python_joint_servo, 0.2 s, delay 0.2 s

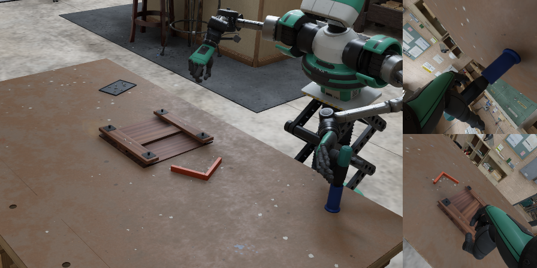R joints 105 66 -77 111 76 -70 32, 572 -230 933, 0 0 -100, 97 26 0, 8, tips 17 31 107, 18 64 108, 6 43 74, -10 40 66, -21 39 60. L joints 112 64 -112 104 9 -81 9, 625 468 906, 15 98 -11, -96 17 21, 96, tips 15 12 123, 21 -106 124, 4 -106 126, -13 -107 122, -28 -102 103. Torso joints 145. Base. Camera 1853 1182 1714, -60 -65 -47, -76 65 5
right.servo_j([1.837, 1.157, -1.351, 1.932, 1.328, -1.219, 0.551])
right.gripper.move(0.008)
right.move_thumb(0.017, 0.031, 0.107)
right.move_index(0.018, 0.064, 0.108)
right.move_middle(0.006, 0.043, 0.074)
right.move_ring(-0.010, 0.040, 0.066)
right.move_little(-0.021, 0.039, 0.060)
left.servo_j([1.947, 1.119, -1.956, 1.810, 0.159, -1.407, 0.150])
left.gripper.move(0.096)
left.move_thumb(0.015, 0.012, 0.123)
left.move_index(0.021, -0.106, 0.124)
left.move_middle(0.004, -0.106, 0.126)
left.move_ring(-0.013, -0.107, 0.122)
left.move_little(-0.028, -0.102, 0.103)
torso.move(0.145)
base.move(0.000, 0.000, 0.000)

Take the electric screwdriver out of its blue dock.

right.move_ring(-0.010, 0.041, 0.066)
left.servo_j([1.945, 1.172, -1.930, 1.744, 0.184, -1.287, 0.118])
left.move_thumb(0.015, 0.011, 0.123)
left.move_index(0.021, -0.105, 0.124)
left.move_little(-0.028, -0.105, 0.102)
